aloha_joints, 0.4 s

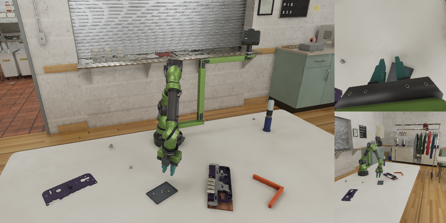R joints 2 28 -15 111 -12 64 5, 333 -99 56, -22 1 -98, 66 74 -14, 28. Camera 1160 -344 725, -88 26 -40, 29 96 -2
[0.040, 0.484, -0.269, 1.933, -0.214, 1.122, 0.086, 0.30]

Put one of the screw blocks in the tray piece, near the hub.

[0.017, 0.508, -0.464, 1.952, -0.179, 1.147, 0.545, 0.30]
